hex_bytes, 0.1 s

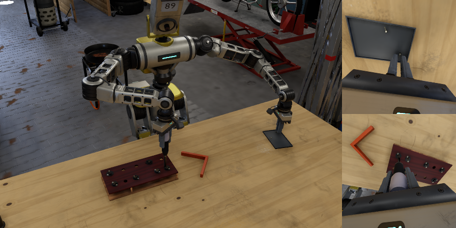R -21 847 1075, -2 100 1, -57 0 -82, 34. L 576 1008 1392, 0 100 0, -13 0 99, 10. Base. Camera 1794, 0 55 84, 100 0 0

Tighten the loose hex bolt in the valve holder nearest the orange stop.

7FE8017D88008037C3C6B800800800800800800E7F800800800
